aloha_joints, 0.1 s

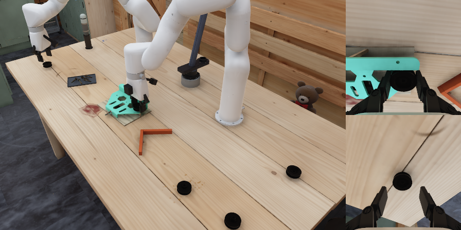R joints -2 35 -37 103 27 50 -176, 529 -650 72, 0 0 -100, 83 56 0, 66. L joints 46 7 -4 142 0 31 -133, 362 56 54, 0 0 -100, -9 100 0, 49. Camera 890 962 810, -49 -61 -62, -78 62 0
[0.802, 0.120, -0.062, 2.474, 0.006, 0.549, -2.316, 0.55, -0.041, 0.617, -0.645, 1.799, 0.469, 0.881, -3.067, 0.74]

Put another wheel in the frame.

[0.802, 0.119, -0.062, 2.473, 0.006, 0.550, -2.316, 0.34, -0.098, 0.650, -0.571, 1.808, 0.456, 0.817, -3.058, 0.74]
